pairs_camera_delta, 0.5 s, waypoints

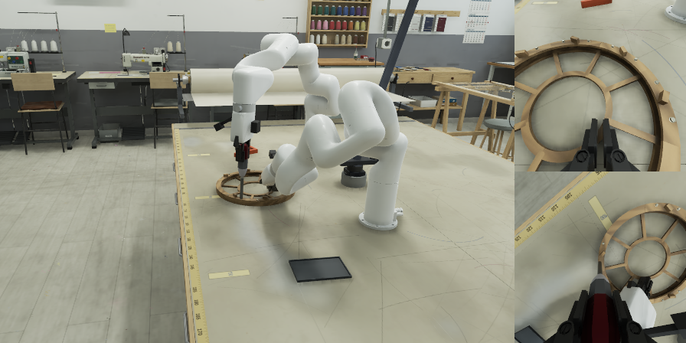R -50 -63 1434, -4 93 36, 38 -32 87, 32. L 56 53 1585, -16 41 90, 98 -5 20, 7. Camera 645, 2 -93 -35

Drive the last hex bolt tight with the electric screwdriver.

R: position x=+1 y=+6 z=+5 rotation rx=+0.4 ry=+0.3 rz=-0.4 grip=-32 | L: position x=+0 y=+4 z=+0 rotation rx=-0.3 ry=+0.0 rz=-0.5 grip=+2
